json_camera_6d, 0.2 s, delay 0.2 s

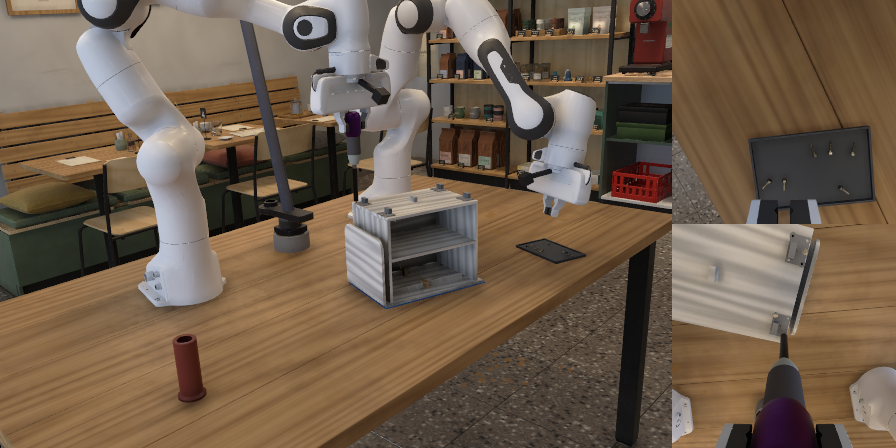R 37 -215 1398, 6 96 29, -78 22 -59, 36. L 522 -33 1563, -18 96 19, -30 -24 92, 7. Camera 1343, -6 -95 -30
{"right": {"position": [0.037, -0.215, 1.398], "rotation": [0.629, 0.191, -0.754, -0.775, 0.225, -0.590], "gripper": 0.036}, "left": {"position": [0.522, -0.033, 1.563], "rotation": [-0.936, -0.111, -0.334, -0.300, -0.241, 0.923], "gripper": 0.007}}

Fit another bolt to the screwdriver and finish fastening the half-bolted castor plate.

{"right": {"position": [0.036, -0.210, 1.401], "rotation": [0.629, 0.191, -0.754, -0.775, 0.229, -0.589], "gripper": 0.027}, "left": {"position": [0.574, 0.025, 1.593], "rotation": [-0.961, 0.124, -0.247, -0.273, -0.273, 0.923], "gripper": 0.008}}
